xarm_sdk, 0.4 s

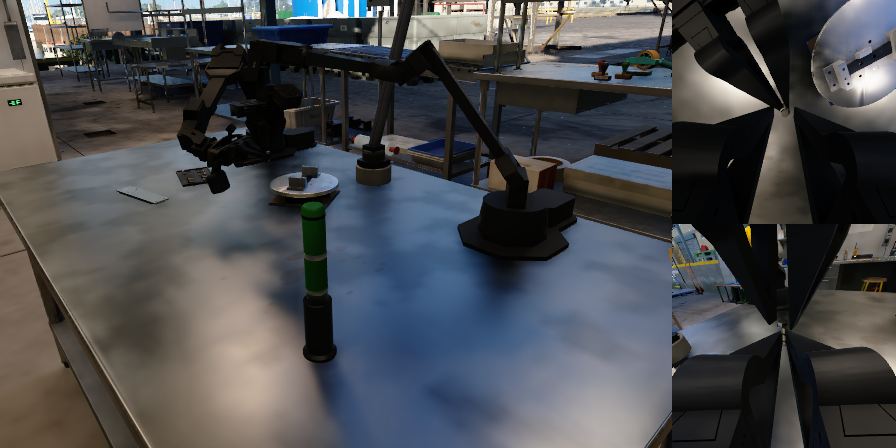R 363 25 142, -50 85 -15, 87 50 -1, 3. L 359 35 169, 0 0 -100, -100 -1 0, 18. Camera 915 945 438, -58 -71 -40, -77 64 -3
right.set_servo_cartesian([362.8, 25.2, 141.7, -176.3, -81.1, 116.4])
right.set_gripper_position(37)
left.set_servo_cartesian([358.9, 35.5, 169.2, 180.0, -0.2, -89.7])
left.set_gripper_position(232)

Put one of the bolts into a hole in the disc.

right.set_servo_cartesian([362.9, 25.3, 141.7, -176.1, -81.1, 116.2])
right.set_gripper_position(0)
left.set_servo_cartesian([358.8, 35.8, 165.7, 180.0, -0.2, -89.8])
